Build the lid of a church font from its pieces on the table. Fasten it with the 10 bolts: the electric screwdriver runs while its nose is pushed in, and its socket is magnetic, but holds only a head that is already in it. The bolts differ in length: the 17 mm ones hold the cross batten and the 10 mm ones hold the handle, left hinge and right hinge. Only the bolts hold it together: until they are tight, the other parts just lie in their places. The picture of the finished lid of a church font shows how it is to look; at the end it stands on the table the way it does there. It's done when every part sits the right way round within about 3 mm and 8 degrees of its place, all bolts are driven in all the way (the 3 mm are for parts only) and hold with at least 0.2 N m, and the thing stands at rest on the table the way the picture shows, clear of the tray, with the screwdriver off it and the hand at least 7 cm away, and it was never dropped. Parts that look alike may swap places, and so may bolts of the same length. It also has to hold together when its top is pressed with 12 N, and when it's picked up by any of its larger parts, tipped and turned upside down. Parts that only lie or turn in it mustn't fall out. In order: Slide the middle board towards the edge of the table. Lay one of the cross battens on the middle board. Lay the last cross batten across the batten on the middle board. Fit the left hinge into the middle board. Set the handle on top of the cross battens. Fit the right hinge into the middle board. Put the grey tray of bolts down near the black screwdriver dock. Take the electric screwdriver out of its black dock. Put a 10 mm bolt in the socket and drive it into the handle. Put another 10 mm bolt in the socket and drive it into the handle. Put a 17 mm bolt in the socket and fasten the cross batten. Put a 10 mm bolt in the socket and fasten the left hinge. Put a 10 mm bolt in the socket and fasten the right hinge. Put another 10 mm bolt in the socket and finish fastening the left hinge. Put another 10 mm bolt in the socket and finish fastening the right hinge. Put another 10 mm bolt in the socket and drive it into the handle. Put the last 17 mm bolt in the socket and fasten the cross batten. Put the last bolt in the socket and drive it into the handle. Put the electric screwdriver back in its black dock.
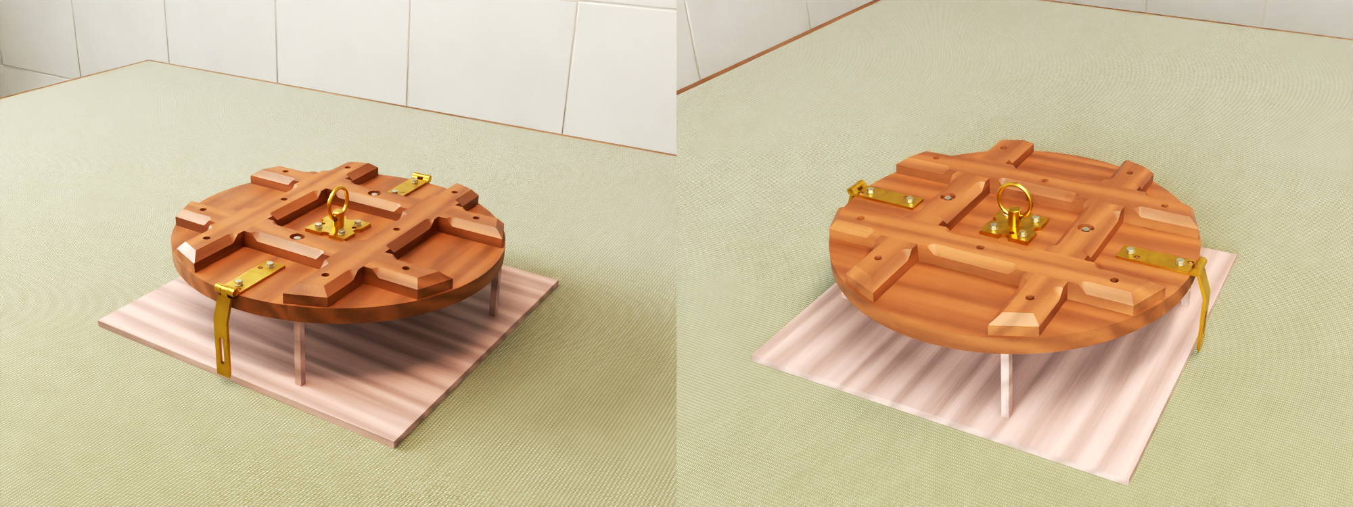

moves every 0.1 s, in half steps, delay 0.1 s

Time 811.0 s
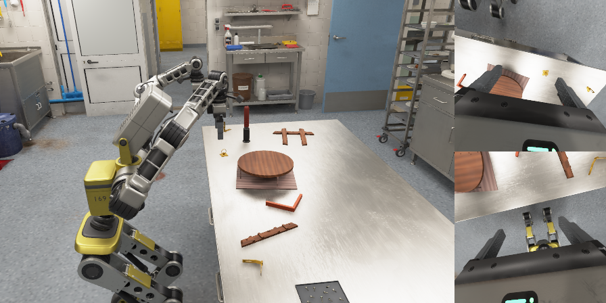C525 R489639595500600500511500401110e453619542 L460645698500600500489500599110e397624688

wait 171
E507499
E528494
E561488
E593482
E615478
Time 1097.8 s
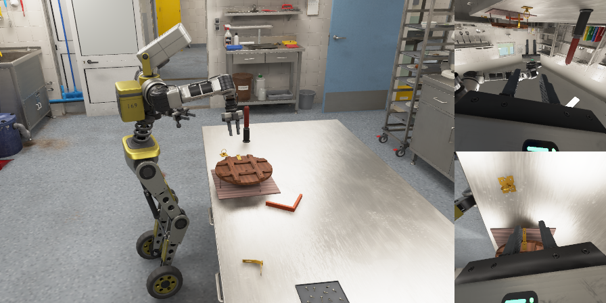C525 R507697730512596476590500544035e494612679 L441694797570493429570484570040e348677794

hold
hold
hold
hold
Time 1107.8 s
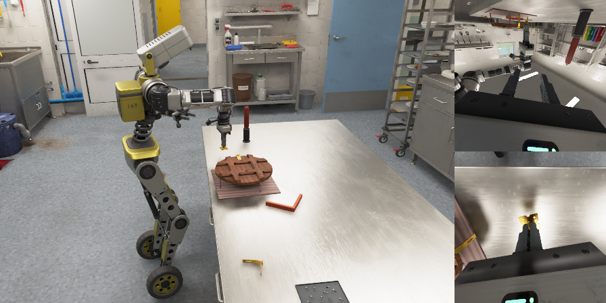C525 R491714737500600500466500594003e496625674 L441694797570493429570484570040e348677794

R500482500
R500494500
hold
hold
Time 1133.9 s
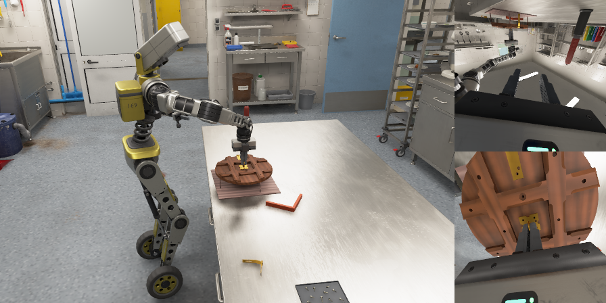C525 R517707660501600501598499517003e480621605 L441693797570493429570484570040e348677794

R500506500
R500506500
hold
hold
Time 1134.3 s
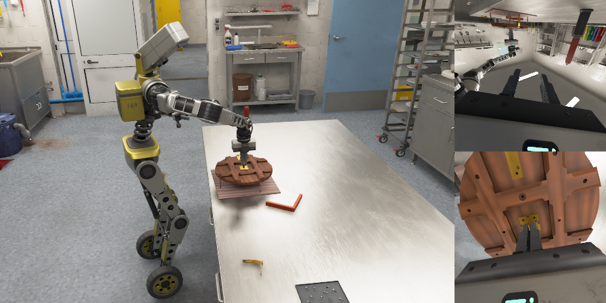C525 R517708660501600501598499517003e481621606 L441693797570493429570484570040e348677794

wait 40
R500502500500500500500
R500500500500500500518
hold
hold
hold
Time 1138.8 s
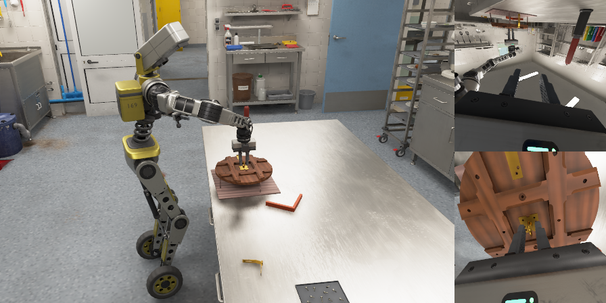C525 R517708660501600501598499517021e481621606 L441693797570493429570484570040e348677794

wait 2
R500494500
R499480498
R499462498
R498442501500496500500
R497438508500488500500
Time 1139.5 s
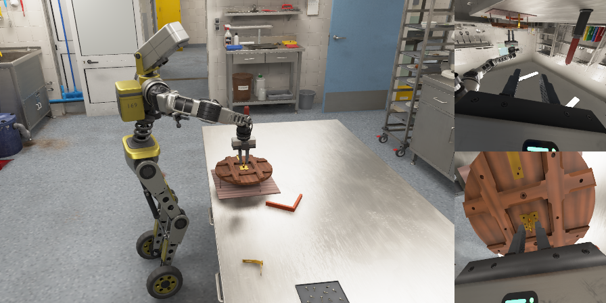C525 R517704660501600501598499517021e479620604 L441693797570493429570484570040e348677794

R491456516498474501500
R486482525497462499500e508486510
R484500530499452498500
R481508533500448500500
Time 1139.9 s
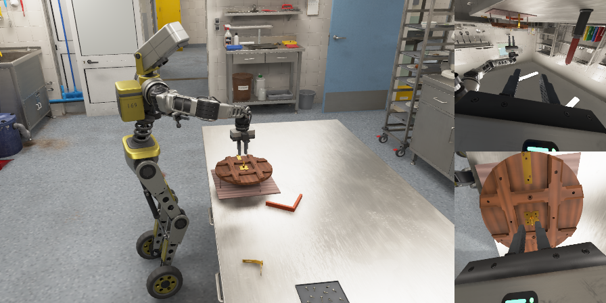C525 R515694663501600500594499534021e479617604 L441694797570493429570484570040e348677794

R479510534498446501500
R477510535498446501500
R479510534500446500500
R481510533499446498500e518496525
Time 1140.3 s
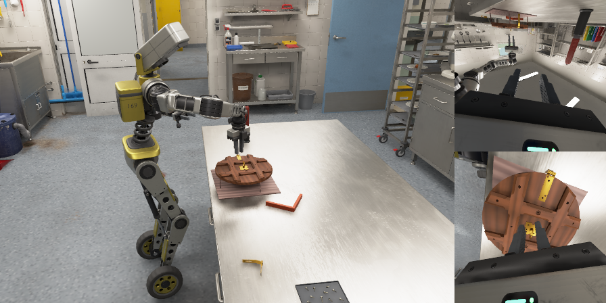C525 R510696670501600500573499568021e483617608 L441693797570493429570484570040e348677794

R482510535497446499500
R482510535498446501500
R478512532500448500500
R478512532500448500500
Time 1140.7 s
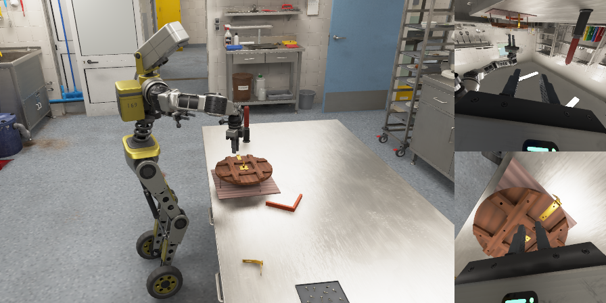C525 R506699678501600499540500592021e487616614 L441694797570493429570484570040e348677794

R480510531498448501500e519496531
R483508528498456501500 Le498504501
R488506520500470500500e510498520
R494502511500484500500
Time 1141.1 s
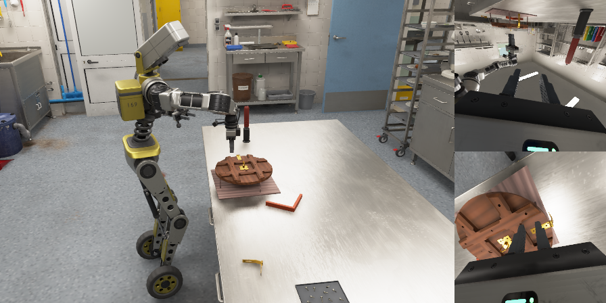C525 R502701684502600499503501600021e490617620 L441694797570493429570484570040e348676793

hold
R500502500500498500500
hold
hold
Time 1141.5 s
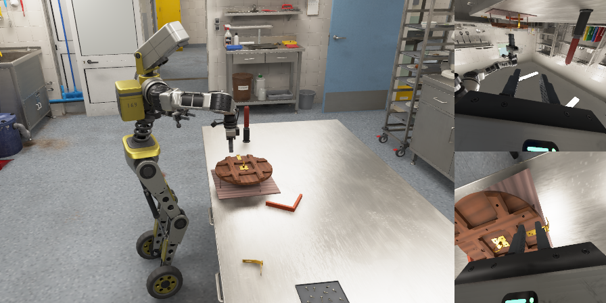C525 R501701686502600499495501600021e491616621 L441694797570493429570484570040e348676793

B500500501
R500500504 L496500501 B500500506
R500500511500498500500 L491500504500498500500 B500500513
R503500518500494500500 L484500508500494500500 B500500522
R503500525500494500500 L478500510500492500500 B500500530
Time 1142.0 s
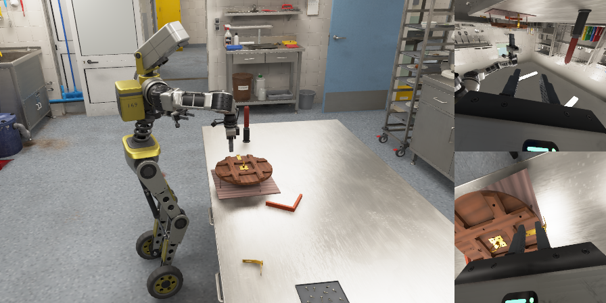C525 R501701690502600499492501600021e495616627 L437693799572493431567484572040e343676791

R501500527500494500500 L474500511500492500500 B500500537
R500500527500492500500 L476500510500494500500 B500500544
R500500527500492500500 L478500509500494500500 B500500551
R498500525500494500500 L477500506500494500500 B500500558
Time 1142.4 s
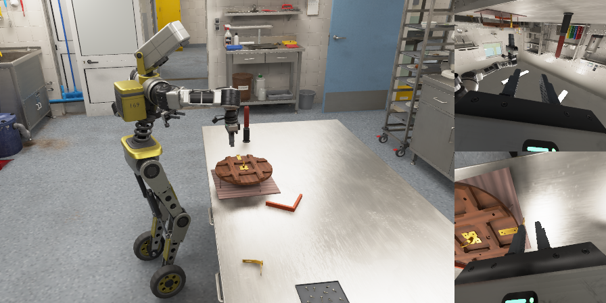C525 R502701706502600499477501597021e502617640 L422693805582493443556484581040e332674784

R497500523500494500500 L477500505500494500500e487502484 B500500563
R495500521500494500500 L478500504500494498500 B500500568
R496498519500496500500 L482500502 B500500573
R497498518500496500500 L484500501500496500500 B500500577
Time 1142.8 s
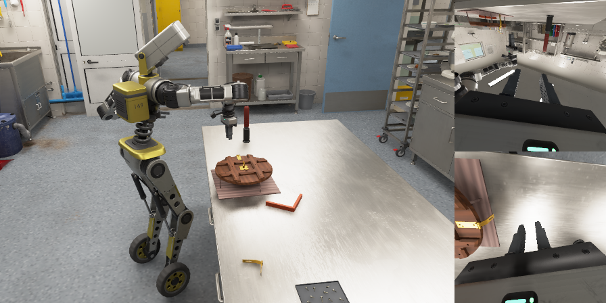C525 R498701731502600499455501589021e512617667 L397694809593493463535483592040e315674768

R496500514500496500500 L486500500500496500500 B500500579
R493500510 L488500497500496500500 B500500581
R495500507502498498500 L492500499 B500500583
R497500506 L494500499500498500500 B500500584
